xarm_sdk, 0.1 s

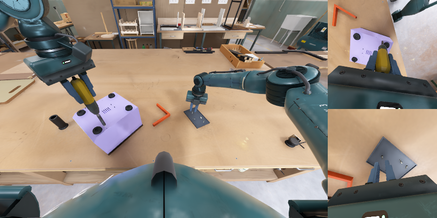R 584 -183 47, 0 1 -100, -26 -97 0, 17. L 366 236 332, 0 0 -100, -83 56 0, 29. Base. Head 0 46. Camera 110 0 540, 69 0 -72, 0 -100 0
right.set_servo_cartesian([584.3, -183.1, 46.6, -179.7, 0.1, -15.0])
right.set_gripper_position(129)
left.set_servo_cartesian([366.0, 235.9, 332.4, 179.8, -0.1, -124.1])
left.set_gripper_position(224)
base.move(0.0, 0.0, 0.0)
head.move(0.1, 46.0)

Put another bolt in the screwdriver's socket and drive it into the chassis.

right.set_servo_cartesian([584.1, -183.0, 46.7, -179.7, 0.1, -15.0])
left.set_servo_cartesian([366.1, 235.8, 327.7, 179.8, 0.0, -124.0])
left.set_gripper_position(1)
base.move(0.0, 0.1, 0.0)
head.move(0.1, 45.9)
